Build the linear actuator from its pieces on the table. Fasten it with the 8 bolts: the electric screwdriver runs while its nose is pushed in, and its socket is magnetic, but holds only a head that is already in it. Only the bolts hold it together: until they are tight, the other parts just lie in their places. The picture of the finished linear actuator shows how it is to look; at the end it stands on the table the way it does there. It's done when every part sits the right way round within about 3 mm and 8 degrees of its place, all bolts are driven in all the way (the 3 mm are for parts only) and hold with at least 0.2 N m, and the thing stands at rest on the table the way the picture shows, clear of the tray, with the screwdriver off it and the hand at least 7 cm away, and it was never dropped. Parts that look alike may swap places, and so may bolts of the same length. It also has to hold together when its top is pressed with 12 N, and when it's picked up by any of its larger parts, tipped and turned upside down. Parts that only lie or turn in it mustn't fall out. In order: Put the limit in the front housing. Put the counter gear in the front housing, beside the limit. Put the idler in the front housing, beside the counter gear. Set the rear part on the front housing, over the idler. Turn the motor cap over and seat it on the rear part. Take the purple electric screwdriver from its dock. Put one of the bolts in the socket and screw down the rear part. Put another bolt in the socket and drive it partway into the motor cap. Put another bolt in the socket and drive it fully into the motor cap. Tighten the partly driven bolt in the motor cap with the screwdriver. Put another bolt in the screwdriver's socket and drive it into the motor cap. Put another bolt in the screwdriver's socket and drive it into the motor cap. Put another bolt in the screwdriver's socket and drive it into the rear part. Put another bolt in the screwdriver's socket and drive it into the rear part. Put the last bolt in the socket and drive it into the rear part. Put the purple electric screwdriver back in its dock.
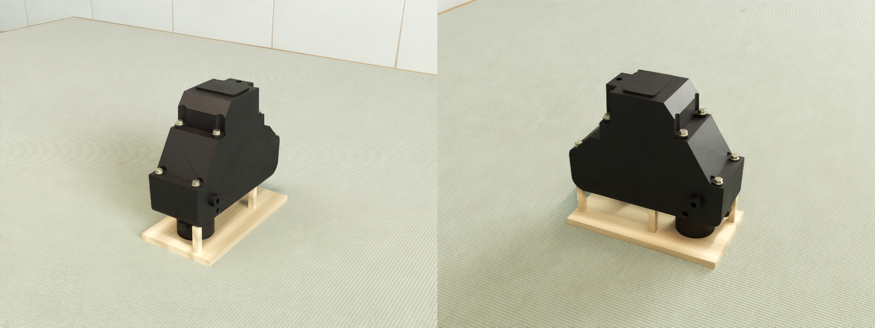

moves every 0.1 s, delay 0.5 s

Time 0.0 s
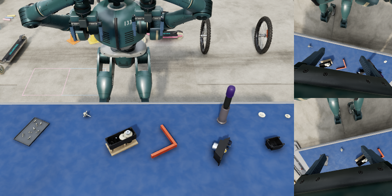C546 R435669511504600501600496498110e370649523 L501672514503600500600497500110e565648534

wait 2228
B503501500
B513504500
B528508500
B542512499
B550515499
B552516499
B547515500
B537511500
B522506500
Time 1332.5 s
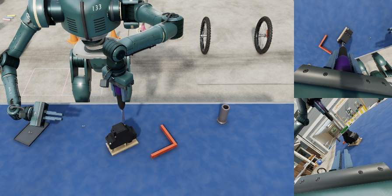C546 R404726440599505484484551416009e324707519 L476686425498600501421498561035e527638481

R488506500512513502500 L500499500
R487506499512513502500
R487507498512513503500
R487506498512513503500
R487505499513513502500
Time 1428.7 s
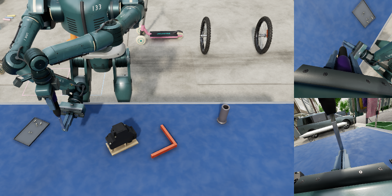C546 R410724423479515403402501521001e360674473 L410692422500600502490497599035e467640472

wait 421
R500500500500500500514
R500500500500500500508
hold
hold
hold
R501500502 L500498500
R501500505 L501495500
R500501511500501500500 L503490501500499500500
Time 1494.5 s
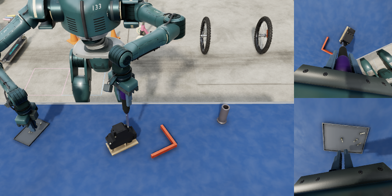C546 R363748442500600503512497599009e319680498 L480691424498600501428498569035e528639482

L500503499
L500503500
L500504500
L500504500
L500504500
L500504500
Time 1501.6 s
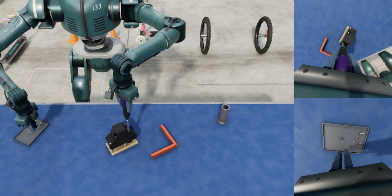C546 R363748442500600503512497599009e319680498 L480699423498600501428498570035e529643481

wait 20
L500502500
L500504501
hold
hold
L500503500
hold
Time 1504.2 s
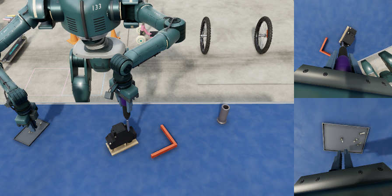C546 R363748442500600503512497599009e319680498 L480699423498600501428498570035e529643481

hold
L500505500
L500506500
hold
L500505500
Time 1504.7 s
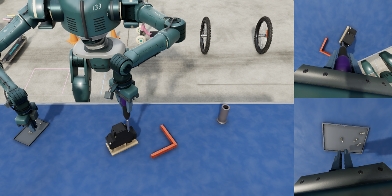C546 R363748442500600503512497599009e319680498 L480700424498600501428498570035e529643481

L500506500
hold
L500506500
hold
L500507500
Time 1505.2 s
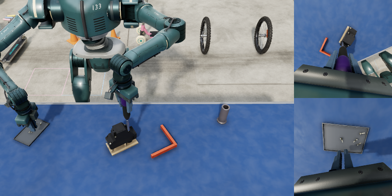C546 R363748442500600503512497599009e319680498 L480700424498600501428498570035e529643481

hold
hold
hold
hold
hold
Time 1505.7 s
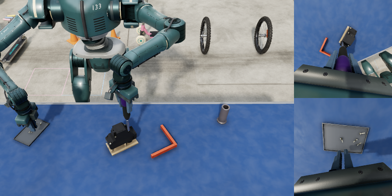C546 R363748442500600503512497599009e319680498 L480700424498600501428498570035e529643481

hold
L500507500
hold
hold
hold
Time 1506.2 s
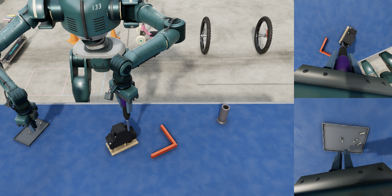C546 R363748442500600503512497599009e319680498 L480700424498600501428498569035e529643481

hold
hold
hold
hold
L500507500
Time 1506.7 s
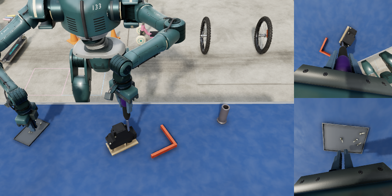C546 R363748442500600503512497599009e319680498 L480701424498600501428498569035e529643481

hold
hold
hold
hold
hold
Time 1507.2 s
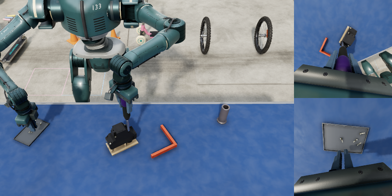C546 R363748442500600503512497599009e319680498 L480701424498600501428498569035e529643481

hold
hold
L500507500
hold
hold
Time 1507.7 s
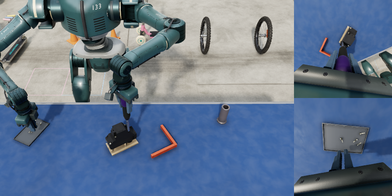C546 R363748442500600503512497599009e319680498 L480701424498600501428498569035e529643481

hold
hold
hold
hold
L500507500
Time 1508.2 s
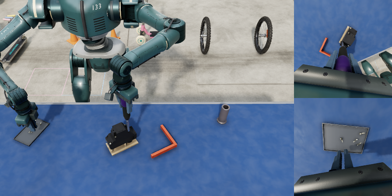C546 R363748442500600503512497599009e319680498 L480701424499600501428498569035e529643481

hold
R498502500500499500500
R496505501500498500500
R492510503500495500500
R488514504500493500500
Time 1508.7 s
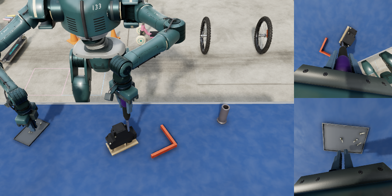C546 R363748442500600503512497599009e319680498 L480701424499600501428498569035e529644481

R488514503500493500500
R490512501500495500500 L500507500
R494510500500497500500
R498509500
R501506499
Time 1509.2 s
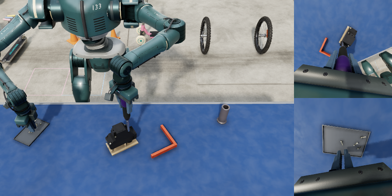C546 R361750443500600503508497600009e318680499 L480701424498600501428498569035e529644481

R501503499
hold
R500501500500500500497 L500507500
hold
R500501499500500500497 L500507500
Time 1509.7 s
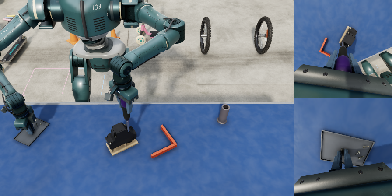C546 R357757443500600503500497600009e317682501 L480702424499600501428498569035e529644481

R500501499500500500497
hold
hold
hold
hold
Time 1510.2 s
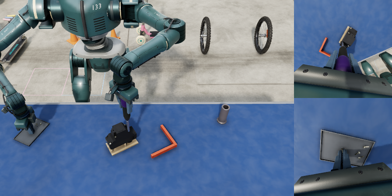C546 R357757444500600503500497600003e317682501 L480702424498600501427498569035e529644481

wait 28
R500499500 L500502500500499500500
R500493500 L501488500500496500500
R500487500 L501479500500495500500
R501485500 L501484500500497500500
R501487500
R500494500501500500500
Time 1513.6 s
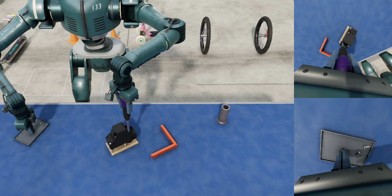C546 R357757443500600503500497600002e317682501 L480702424498600501428498569035e529644481

R500499500
hold
hold
hold
hold
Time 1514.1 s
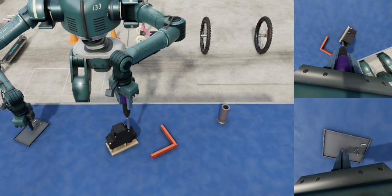C546 R357752443499600503500497600002e315680502 L480696424498600501425498566035e529641481

hold
hold
hold
hold
R500500500
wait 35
R500499500 L499497501
R500498499499499501500 L498495501
R501496499497497503500 L493491501500499500500
R503495499495495505500 L486487501
R504494498492492507500 L474486503500499500500
R505494498490490508500 L462487505500498500500
R504494498490489509500 L455488506500498500500
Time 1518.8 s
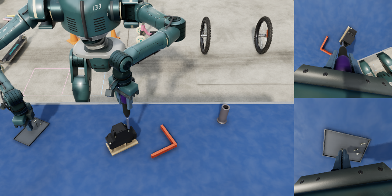C546 R357751443499600504500496600002e316680501 L480696424498600501425498566035e529641481

R504494498490489509500 L454490506500498500500
R505494498490489509500 L455494506500498500500
R506494499490489509500 L454498506500498500500
R506494498490490510500 L453500506500497500500
R507495498490490510500 L453501506
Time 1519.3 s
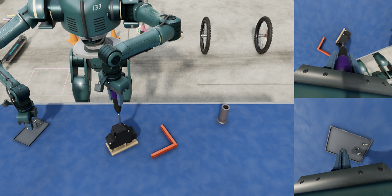C546 R359748442489599491488507599002e315679501 L469690425498600501423498564035e522638478

R508496498490490510500 L452501506500498501500
R507496499490490510500 L451500506499498501500
R508497500490490510500 L451499504499498500500
R509497500490490510500 L451498503500498500500
R509497500490490510500 L452498505500498500500
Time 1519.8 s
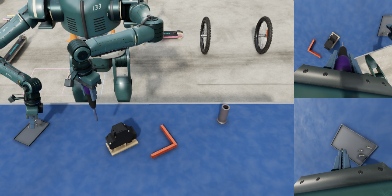C546 R362744441476592469466521592002e316679500 L444688429499600501420498560035e504636472

R508497500490490510500 L455498506499498500500
R510497500490489509500e506502495 L460497506499498500500
R510497499490490509500 L466497505500498500500
R510497499489490510500 L477498503
R509497500490490510500 L488498502
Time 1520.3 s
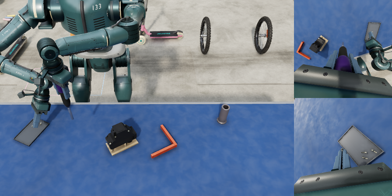C546 R367741440467579447444529578002e319681498 L417688431498600501418498557035e480636470

R510496500490490510500
R512495499490490510500
R513494498490490511500
R515493497491490511500
R518492496491490511500
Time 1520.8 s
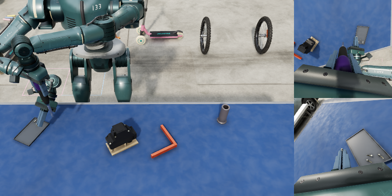C546 R373739439467560427425530559002e322684496 L397688435499600501416498555035e459637475

R520492496491490511500 L500499500
R521492496491490512500
R521491496492491512500
R519491496493491510500
R515492496494492509500e510496491
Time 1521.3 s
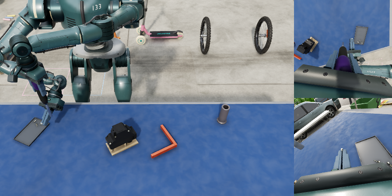C546 R380736439472539412411523539002e327686494 L396687435498600501416498555035e458637476

R510495497495495506500
R506498499498497503500
R503499500
hold
R500500500
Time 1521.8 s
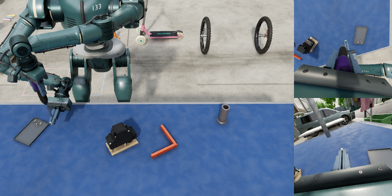C546 R392731437483520404402507519002e334687489 L396687435498600501416498555035e458637476

hold
hold
hold
hold
hold
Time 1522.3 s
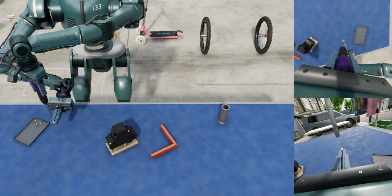C546 R395729436487515402401501513002e336686487 L396687435498600501416498555035e458637476

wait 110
L500502500
L500505500
L500511500
L499515501
L500514501
L500511501
L500508500
L500506500
L500503501
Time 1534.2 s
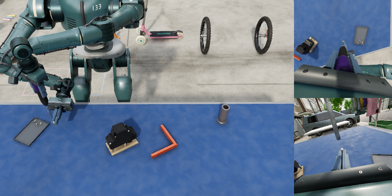C546 R395729436487515402401502513002e336686487 L396690434498600501416498555035e458638475

L500501501
L500500501500503500500
R500499500499500500500 L500500500500509500500
L500500500500520500500
L500500500500530500500
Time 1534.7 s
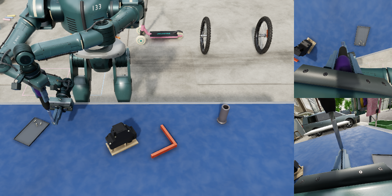C546 R395729436487515402401502513002e336686487 L396697435498600501416498555035e459641475

L500500501500536500500
L500500501500538500500
L500500501500538500500
L500501501500537500500
L500501501500537500500
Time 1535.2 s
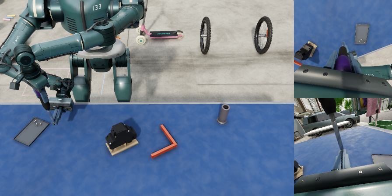C546 R395730436487515402401502513002e336687487 L395697435499600501426498567035e459642474

L500500501500536500500
L500499501500526500500
L499500501500515500500
L499500500501500500500
L499500500500489500500
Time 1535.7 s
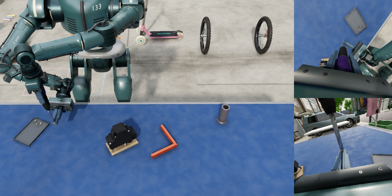C546 R395729436487515402401502513002e336686487 L394697435500600502486498599035e460642474

L500500501500490501500
L500500500500496501500
L500500500
hold
hold
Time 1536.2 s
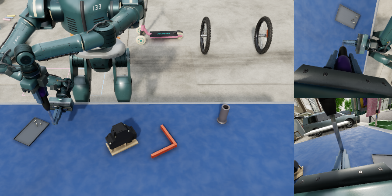C546 R395729436487514402401502513001e336686487 L393697436501600502526498597035e459643474

hold
hold
hold
hold
hold
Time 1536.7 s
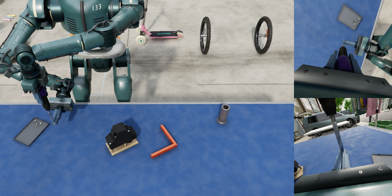C546 R395730436487515402401502513000e336687487 L393698435501600502515498599035e460643474

hold
hold
hold
hold
hold
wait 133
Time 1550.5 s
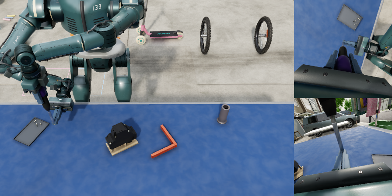C546 R395729436487514402401502513000e336687487 L394698435501600502515498599035e460643474

hold
hold
hold
hold
hold
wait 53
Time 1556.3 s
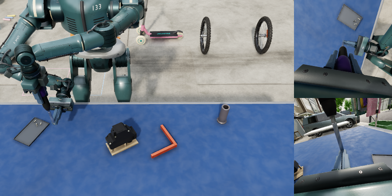C546 R395729436487514402401502513000e336687487 L394698435501600502515498599035e460643474

hold
hold
hold
hold
hold
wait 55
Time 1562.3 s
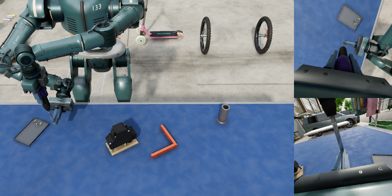C546 R395729436487514402401502513000e336687487 L394698435501600502515498599035e460643474

hold
hold
hold
hold
hold
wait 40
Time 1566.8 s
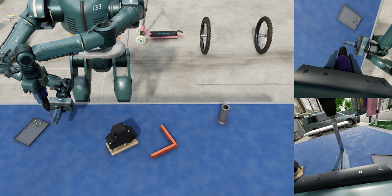C546 R395729436487514402401502513000e336687487 L394698435501600502515498599035e460643474

hold
hold
hold
hold
hold
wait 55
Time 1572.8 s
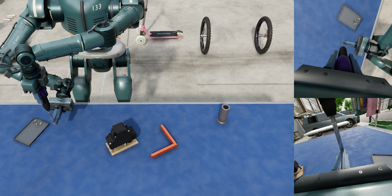C546 R395729436487514402401502513000e336687487 L394698435501600502515498599035e460643474

hold
hold
hold
hold
hold
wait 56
